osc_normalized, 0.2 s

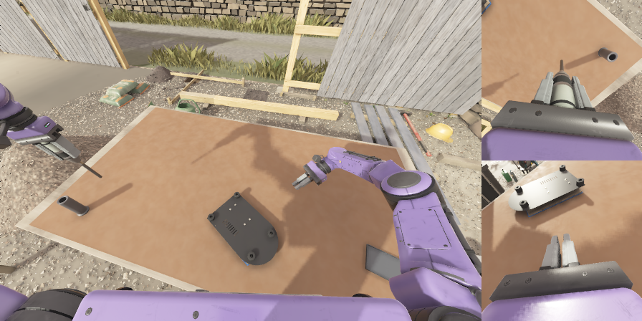R 521 -242 81, -36 76 -53, 90 43 0, 10. L 468 565 335, 1 -13 -99, -12 98 -13, 34. Base. Camera 127 2 728, 64 1 -77, 2 -100 0

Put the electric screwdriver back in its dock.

[0.000, 0.000, 0.000, 0.000, 0.000, 0.000, 0.79, -0.065, 0.258, -0.072, 0.048, 0.001, -0.010, 0.79, 0.000, 0.000, 0.000]
